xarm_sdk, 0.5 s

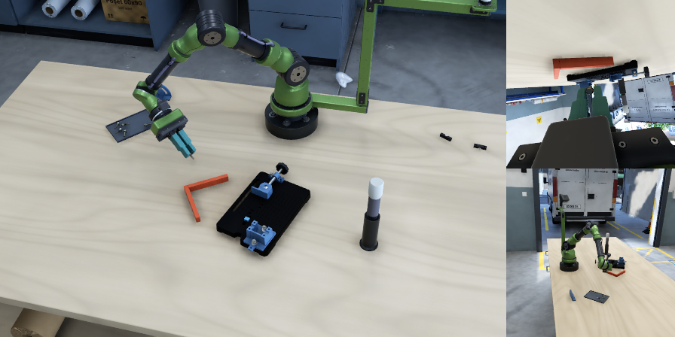R 281 -243 84, 46 72 -52, -85 53 -2, 11. Camera 1487 334 1287, -68 -22 -70, -26 97 -5
arm.set_servo_cartesian([280.6, -242.7, 83.8, -178.1, 58.8, -120.6])
arm.set_gripper_position(97)

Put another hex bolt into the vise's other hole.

arm.set_servo_cartesian([305.2, -151.2, 110.0, -174.4, 36.4, -115.2])
arm.set_gripper_position(0)
